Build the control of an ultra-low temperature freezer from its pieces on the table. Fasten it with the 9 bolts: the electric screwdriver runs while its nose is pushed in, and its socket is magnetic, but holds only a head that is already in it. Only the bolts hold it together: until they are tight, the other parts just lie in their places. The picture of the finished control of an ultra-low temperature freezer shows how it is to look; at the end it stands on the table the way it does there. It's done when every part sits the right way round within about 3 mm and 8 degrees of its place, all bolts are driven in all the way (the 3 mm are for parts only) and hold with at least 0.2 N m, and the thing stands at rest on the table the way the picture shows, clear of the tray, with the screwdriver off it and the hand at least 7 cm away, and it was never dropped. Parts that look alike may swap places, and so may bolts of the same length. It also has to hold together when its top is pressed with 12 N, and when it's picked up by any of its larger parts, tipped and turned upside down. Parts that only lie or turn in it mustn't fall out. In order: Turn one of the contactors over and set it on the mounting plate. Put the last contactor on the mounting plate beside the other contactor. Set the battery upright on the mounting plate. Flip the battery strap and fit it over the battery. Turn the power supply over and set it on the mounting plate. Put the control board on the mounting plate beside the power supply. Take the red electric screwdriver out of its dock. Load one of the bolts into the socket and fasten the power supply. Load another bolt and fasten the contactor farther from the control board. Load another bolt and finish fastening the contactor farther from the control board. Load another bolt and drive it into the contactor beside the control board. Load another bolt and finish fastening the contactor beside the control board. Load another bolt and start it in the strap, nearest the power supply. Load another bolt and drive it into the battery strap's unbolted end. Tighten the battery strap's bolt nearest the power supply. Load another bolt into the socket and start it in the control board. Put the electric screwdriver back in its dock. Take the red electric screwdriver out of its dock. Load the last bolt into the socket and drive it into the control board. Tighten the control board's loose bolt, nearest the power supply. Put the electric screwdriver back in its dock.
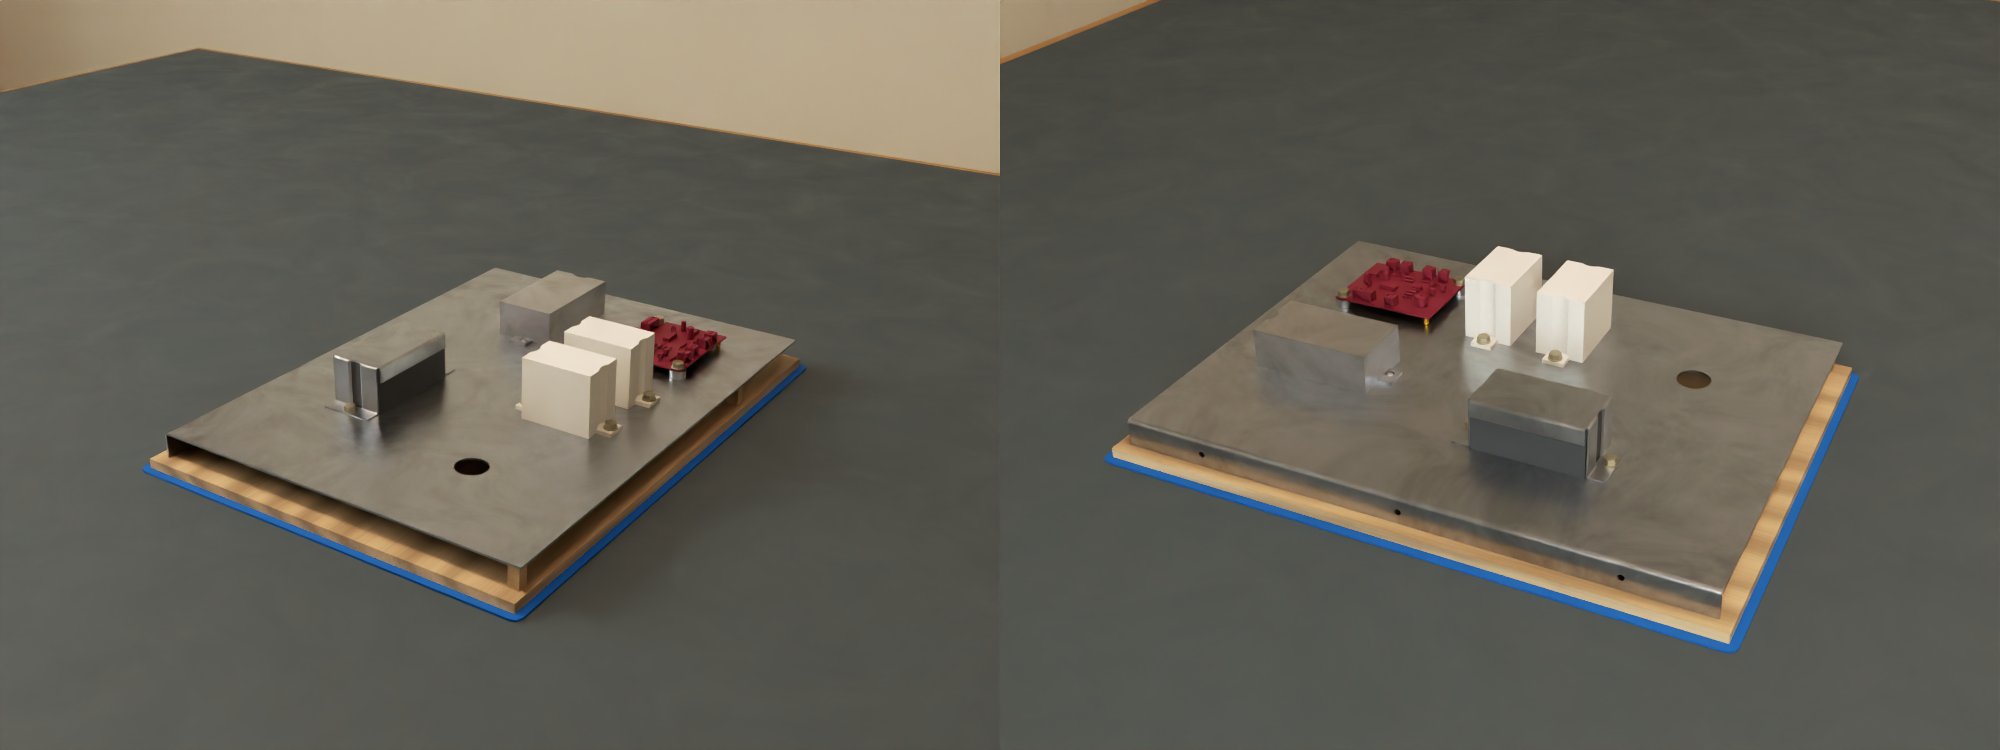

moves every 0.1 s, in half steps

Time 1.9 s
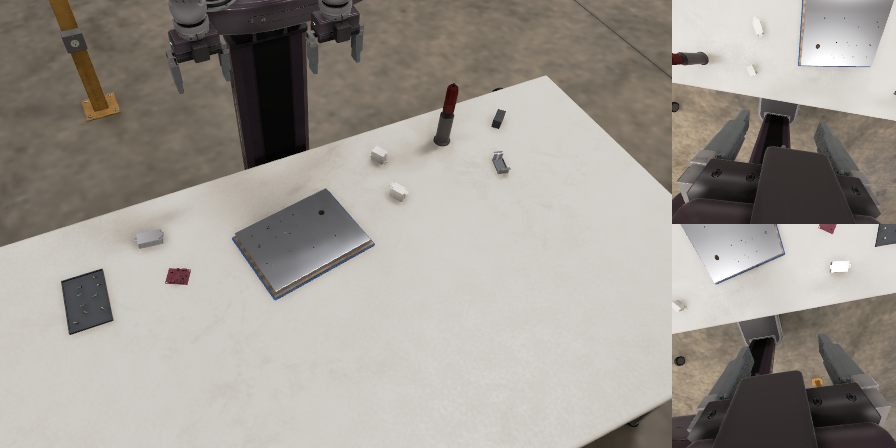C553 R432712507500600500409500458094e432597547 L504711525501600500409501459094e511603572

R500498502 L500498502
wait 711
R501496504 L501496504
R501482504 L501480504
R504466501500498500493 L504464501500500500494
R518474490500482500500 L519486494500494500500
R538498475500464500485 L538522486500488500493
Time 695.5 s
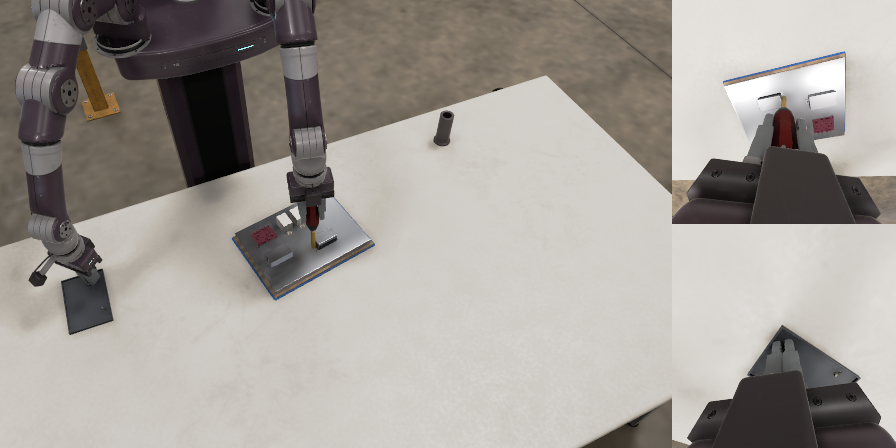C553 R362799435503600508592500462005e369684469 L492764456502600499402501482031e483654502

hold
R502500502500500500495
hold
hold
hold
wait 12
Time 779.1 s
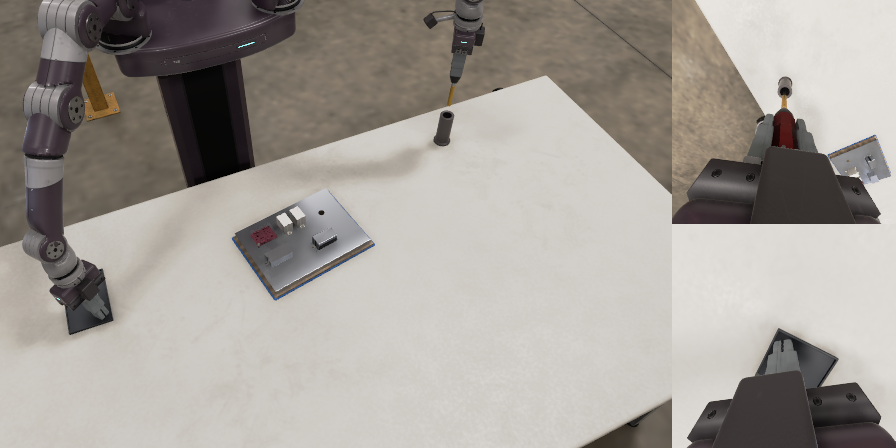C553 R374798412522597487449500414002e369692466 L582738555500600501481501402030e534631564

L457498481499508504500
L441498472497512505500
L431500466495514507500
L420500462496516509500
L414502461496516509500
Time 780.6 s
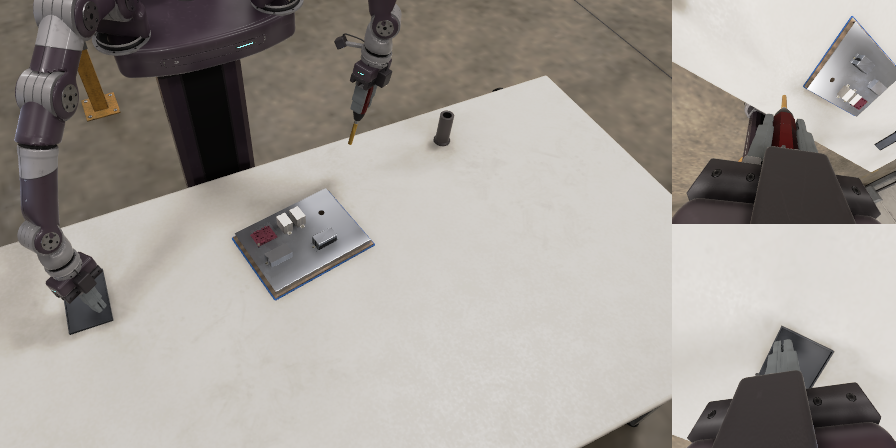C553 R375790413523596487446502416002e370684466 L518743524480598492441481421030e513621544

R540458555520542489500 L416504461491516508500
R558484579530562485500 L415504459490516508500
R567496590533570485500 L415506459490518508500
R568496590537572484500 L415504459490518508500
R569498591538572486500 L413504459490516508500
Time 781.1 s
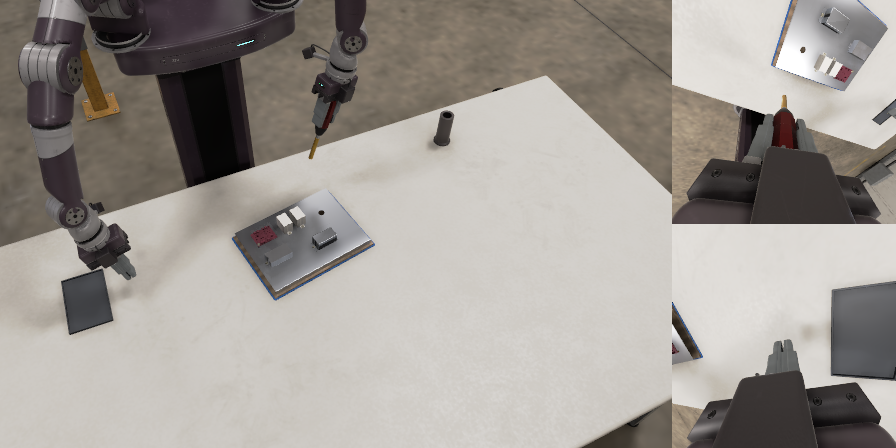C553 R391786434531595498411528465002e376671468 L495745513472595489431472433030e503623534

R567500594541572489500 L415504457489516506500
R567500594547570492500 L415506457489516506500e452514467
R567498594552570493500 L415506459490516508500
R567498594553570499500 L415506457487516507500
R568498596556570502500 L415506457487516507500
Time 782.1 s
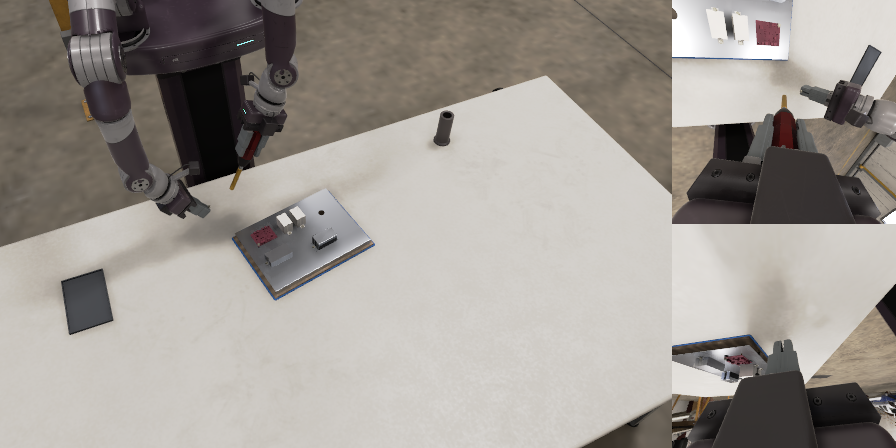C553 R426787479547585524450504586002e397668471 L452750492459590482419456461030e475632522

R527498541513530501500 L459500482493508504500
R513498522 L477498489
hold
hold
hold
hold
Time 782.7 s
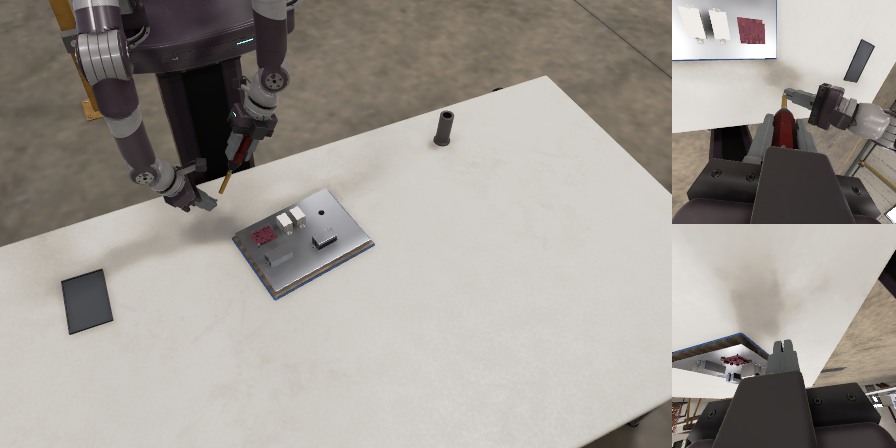C553 R429786482549584523458500591002e399669473 L448750490458589482419454464030e472633521

hold
hold
hold
hold
R500498502500502500500
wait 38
R503494503
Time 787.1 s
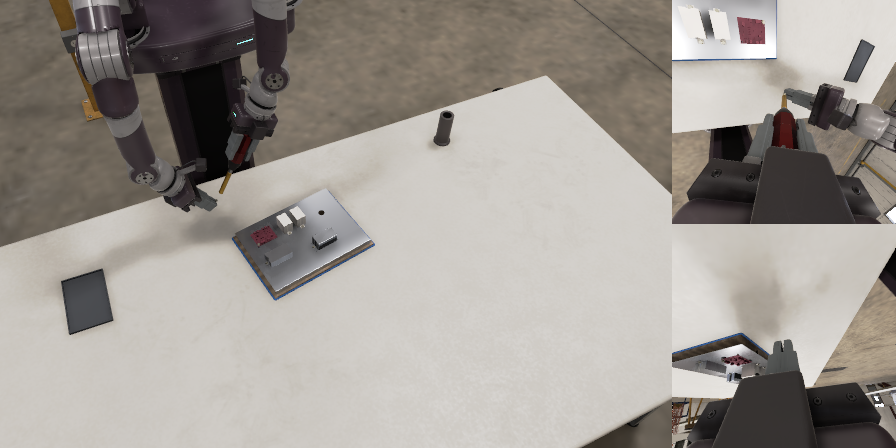C553 R429786482549584523459500591002e399669473 L447750490458589482419454464030e472633521

R511484504501500496500
R515476505503500495500
R513476505503500495500
R511478504503500495500
R507484503
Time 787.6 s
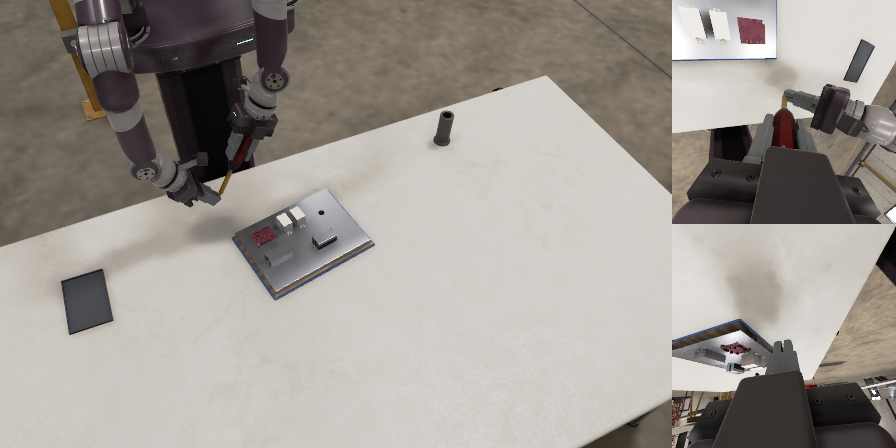C553 R432781483552582524459499591002e400665474 L448750490458589482419454464030e472633521

R505490503
hold
R503498505
R501498506
R497496505
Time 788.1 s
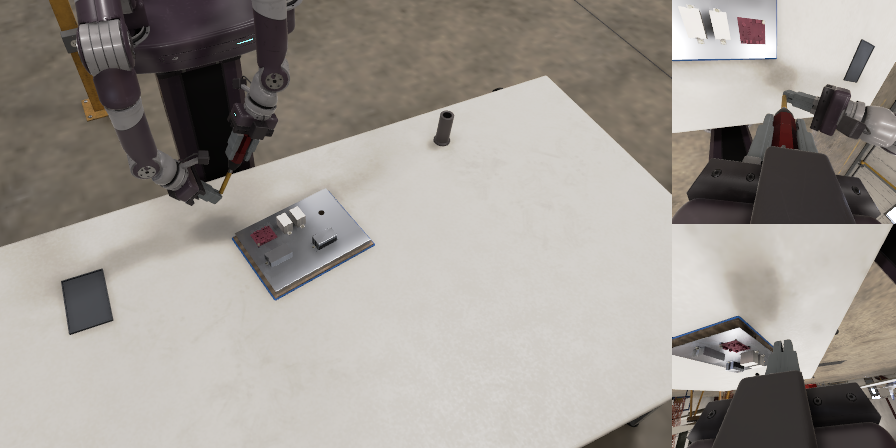C553 R433780484552582524459499591002e401664474 L448750490458589482419454464030e472633521

R494496501
R496496499
R500496498
R503498497
R504500499
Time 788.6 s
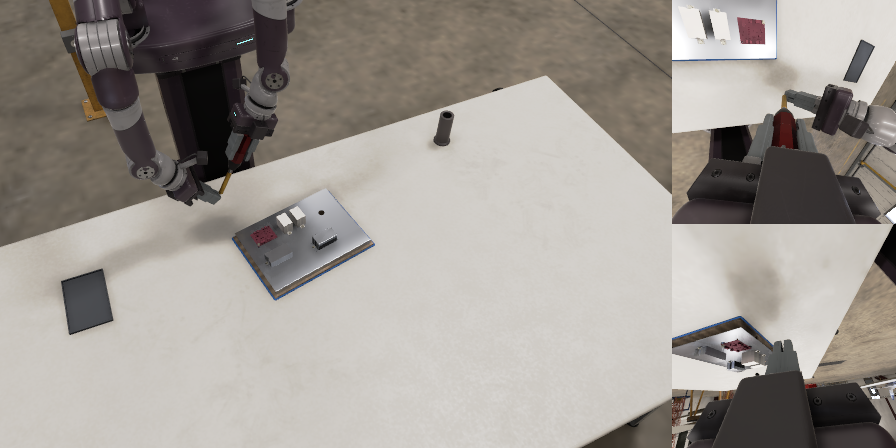C553 R432780483552582524459499591002e400664474 L448750490458589481419454464030e472633521

R505500503
R501498506
hold
R501498506
hold
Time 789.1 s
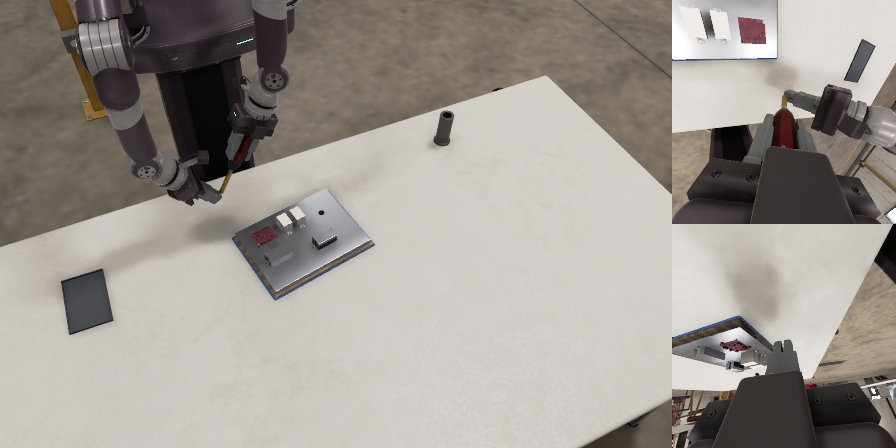C553 R433780483552582524459499591002e401664474 L448750490458589482419454464030e472633521

hold
hold
hold
hold
hold
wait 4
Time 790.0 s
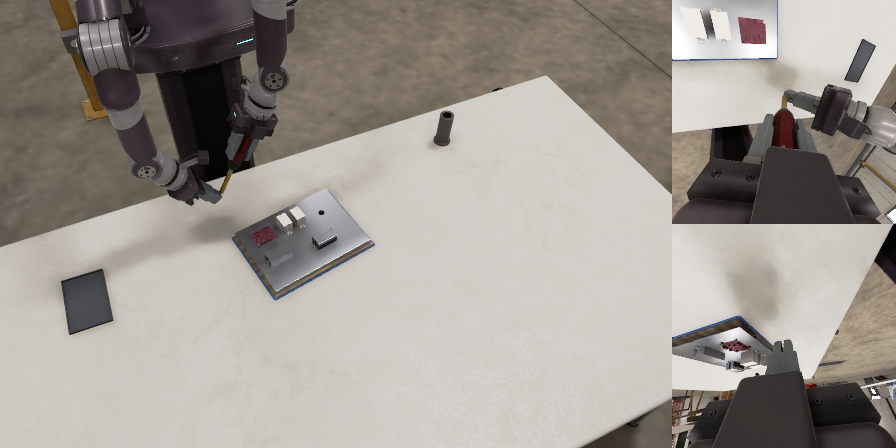C553 R433780483552582524459499591002e401664474 L448750490458589482419454464030e472633521

hold
hold
hold
hold
hold
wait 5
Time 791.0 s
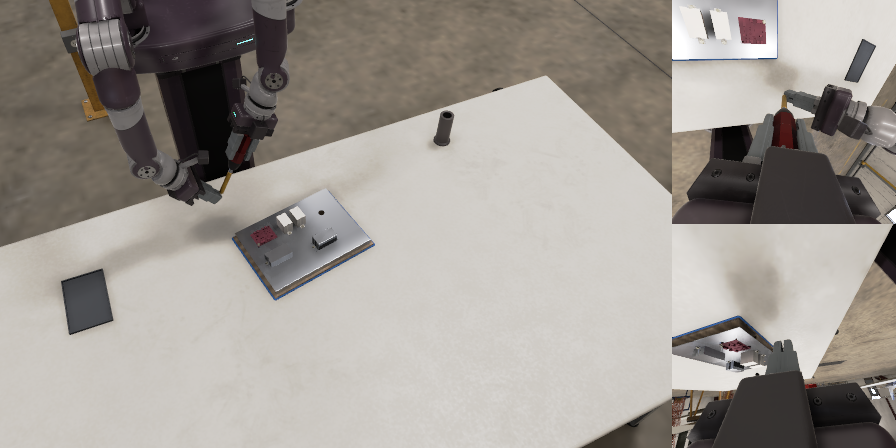C553 R433780483552582524459499591002e401664474 L448750490458589482419454464030e472633521

hold
R498502502
R498502500
R500498500
R500496502
R501498506
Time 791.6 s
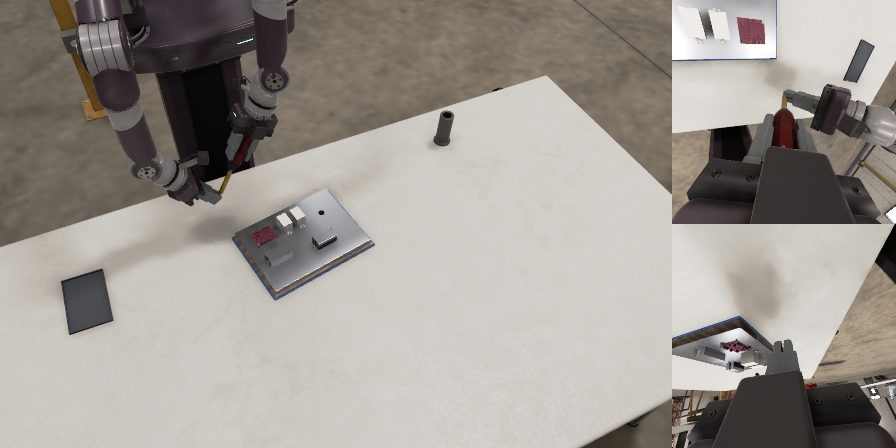C553 R433780483552582524459499591002e401664474 L447750490458589481419454464030e472633521

R501498506
R499496504
R496496501
R498496498
R500496498
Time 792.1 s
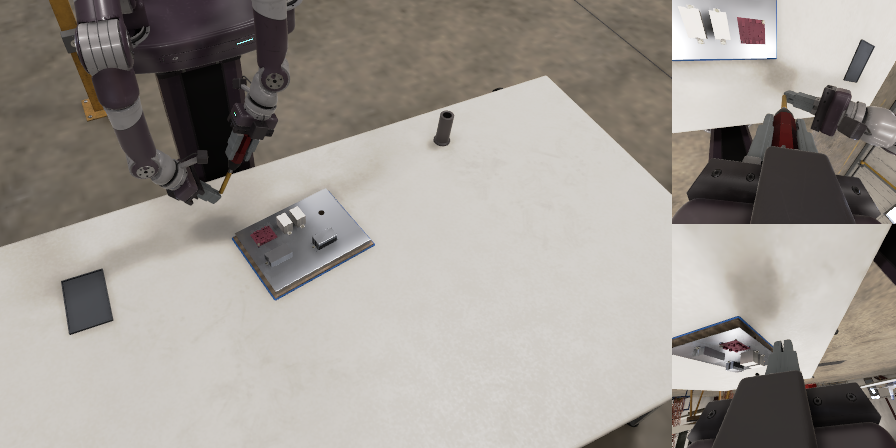C553 R432780483552582524459499591002e400664474 L448750490458589481419454464030e472633521

R503498497
hold
R505500503
R503500505
R499498504
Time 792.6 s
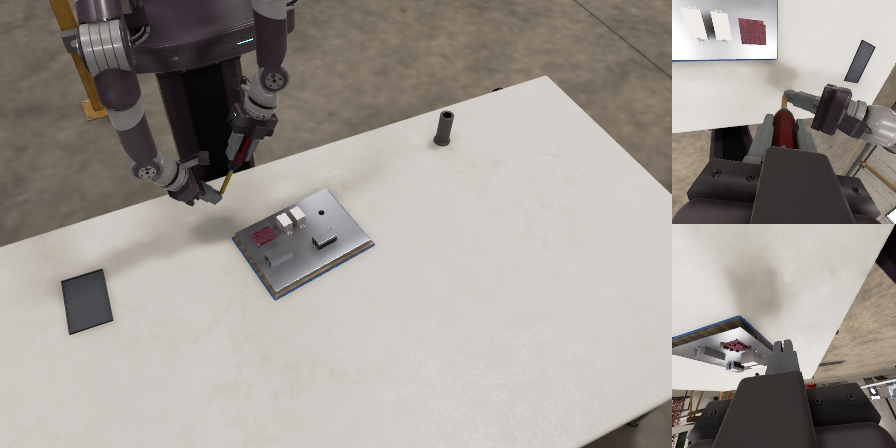C553 R433780483552582524459499591002e401664474 L448750490458589482419455464030e472633521

R499496504
R503498505
hold
hold
hold
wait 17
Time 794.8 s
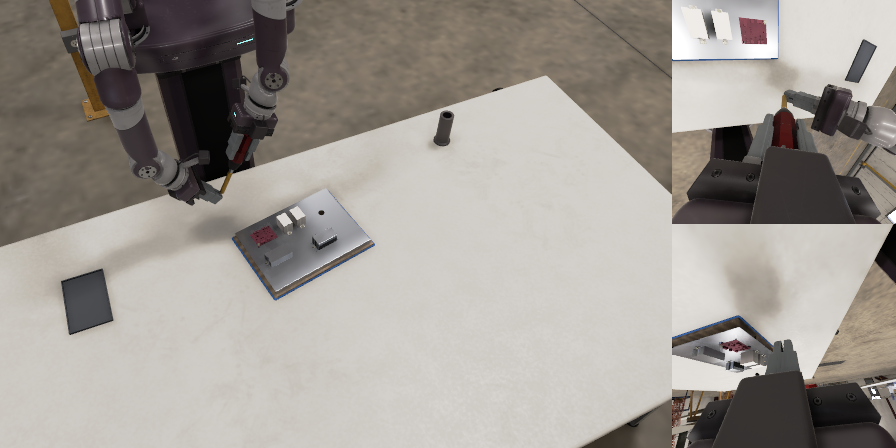C553 R433780483552582524459499591002e401664474 L448750490459589482419455463030e471633521

R498500500
R496502501
R498500500
R500496502
R501496504
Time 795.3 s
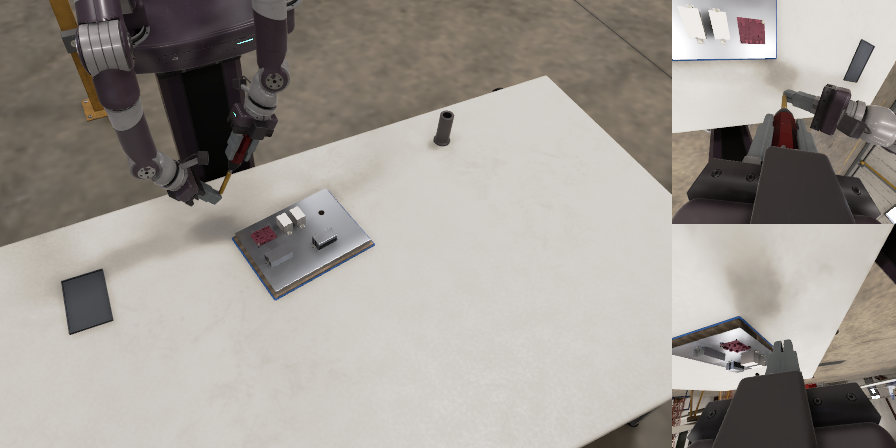C553 R433780483552582524459499591002e401664474 L447750490458589482419454464030e472633521

R499498506
R498496502
hold
R500496498
R502498498
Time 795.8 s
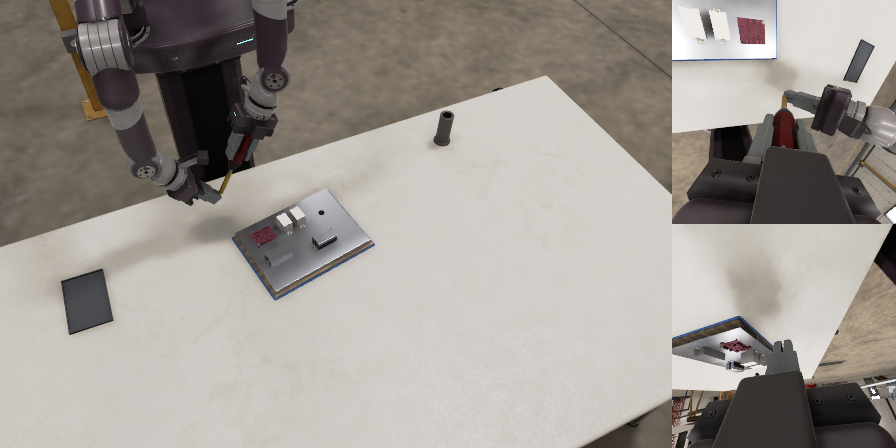C553 R432780483552582524459499591002e400664474 L448750490458589481419454464030e472633521

R504500499
R504500501
R503500505
hold
R499498504
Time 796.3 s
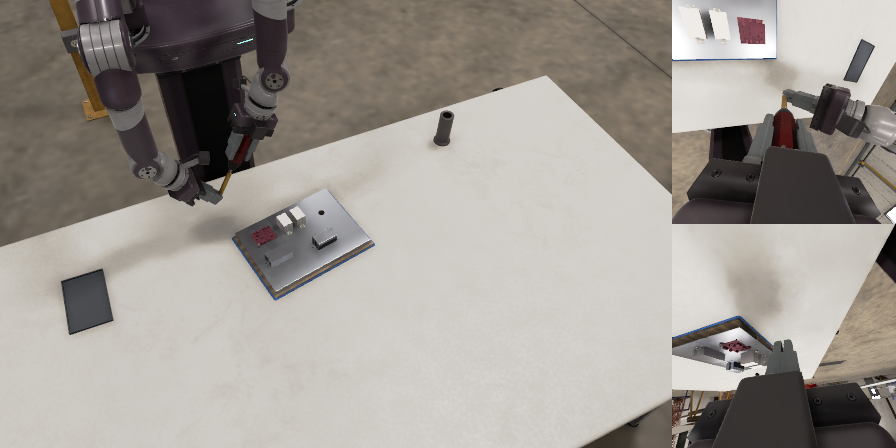C553 R433780483552582524459499591002e401664474 L448750490458589482419454464030e472633521

R498496502
R501498504
R503498503
R503498503
hold
R500500502
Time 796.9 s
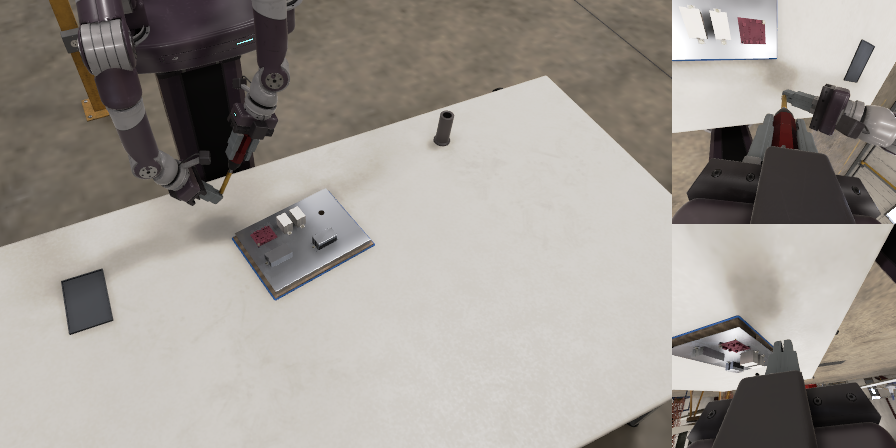C553 R433781484552582524459499591002e401664474 L448750490458589482419454464030e472633521

hold
R500498502
hold
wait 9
R500500502
R496504501
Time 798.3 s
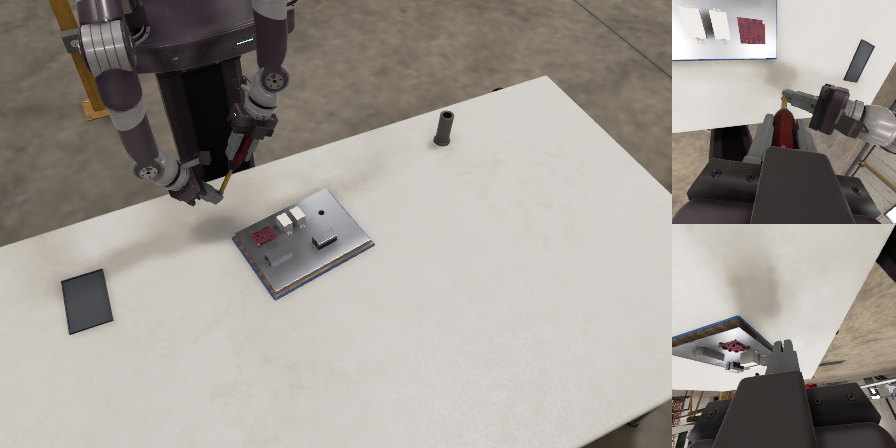C553 R433781484552582525459499591002e401665474 L448750490458589482419454464030e472633521

R494510499
R490514500
R485518499498500500500
R484520499
R486516501
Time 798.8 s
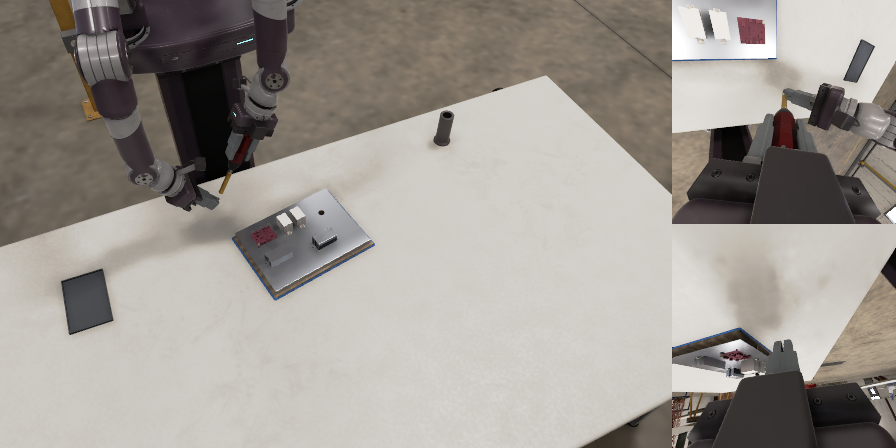C553 R430786483552582524459500591002e399669473 L447750490458589481419454464030e472633521

R492508502
hold
hold
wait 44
R502494502
R507484503
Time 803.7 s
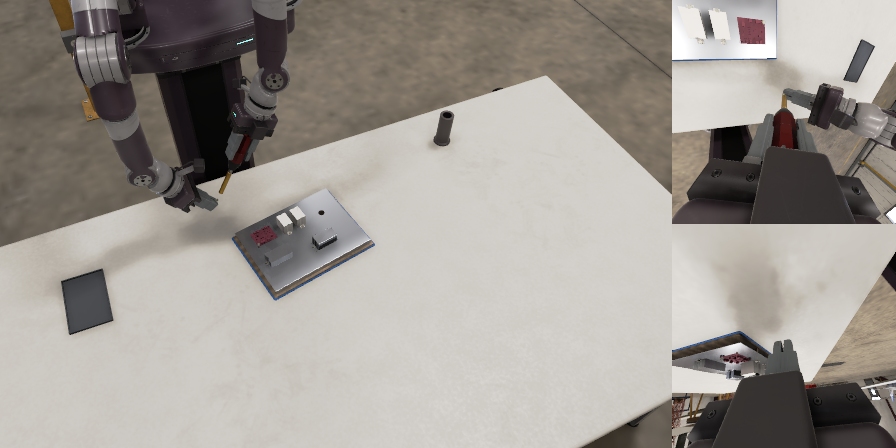C553 R430786483552582524459500591002e398670473 L447750490458589482419454464030e472633521

R511474502500500502500
R513472503
R511476506
R507482505
R505490503
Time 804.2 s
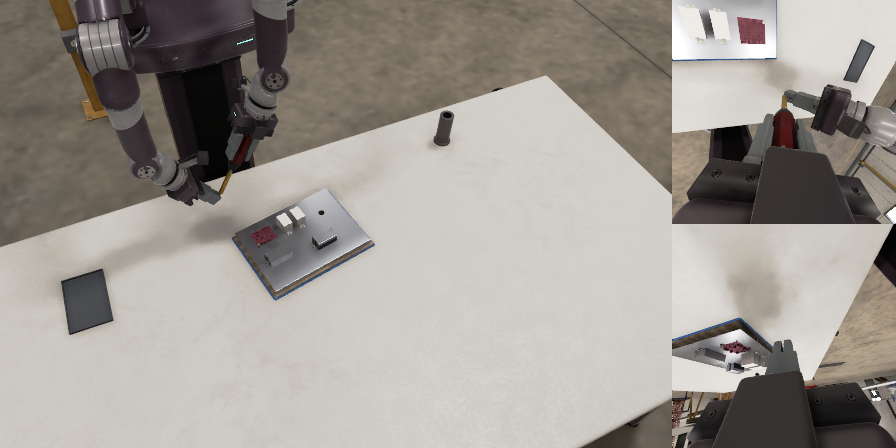C553 R432780483551582524459499591002e401664474 L448750490458589482419454464030e472633521

R505496503
hold
R499498506
hold
R497496503
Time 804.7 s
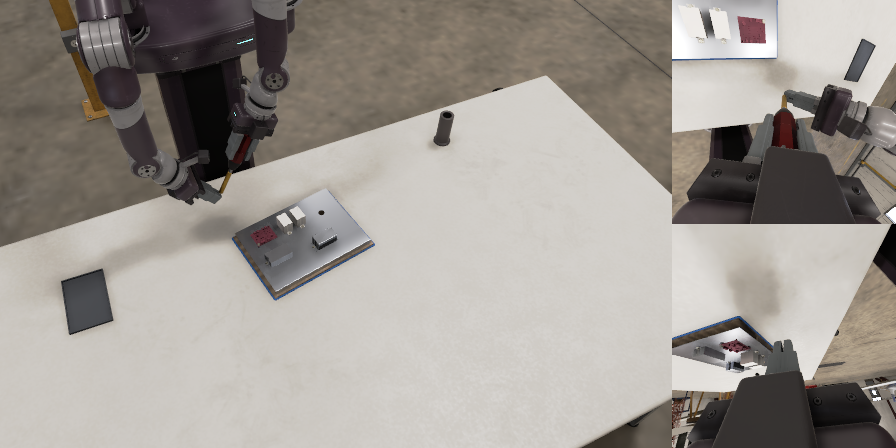C553 R433780483551582524459499591002e401663475 L448750490458589482419454464030e472633521

R496496501
R498496498
R502496498
R504498499
R504500501
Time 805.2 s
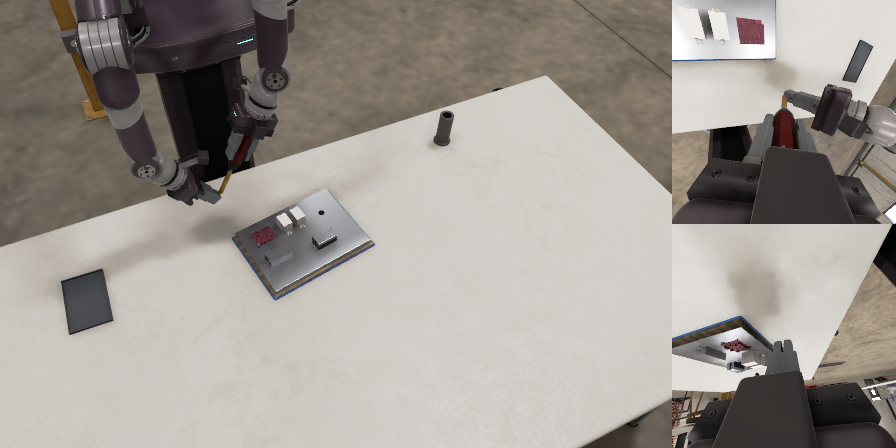C553 R432780483551582524458499591002e401663474 L448750490458589481419453464030e472633521

R501498504 L501498504500500500500
hold
R501498506
hold
R503498503
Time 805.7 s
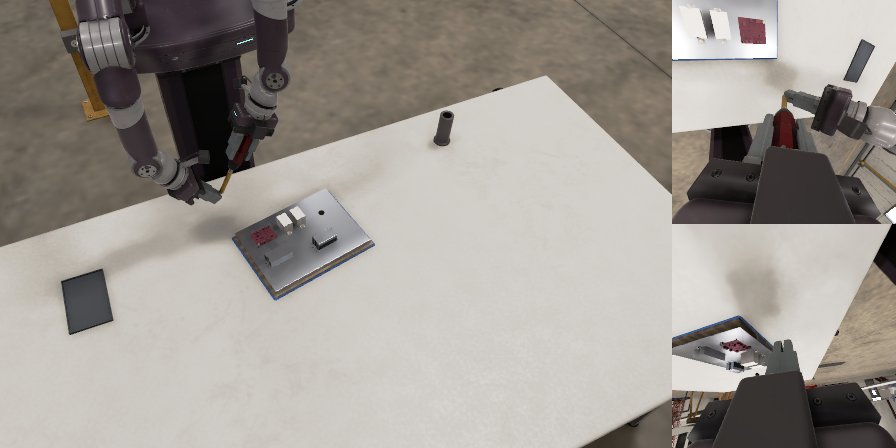C553 R433780483551582524459499591002e401663475 L448750490458589482419454464030e472633521

hold
hold
hold
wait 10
R503496503
R505490505
